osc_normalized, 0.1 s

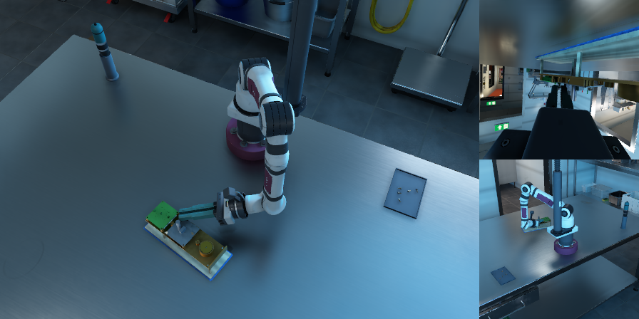R 367 -34 75, 44 -86 -26, 89 45 2, 6. Camera 804 348 1128, -52 -25 -82, -44 90 0

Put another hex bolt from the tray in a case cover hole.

[-0.003, -0.002, -0.004, 0.006, 0.003, -0.007, 1.00]
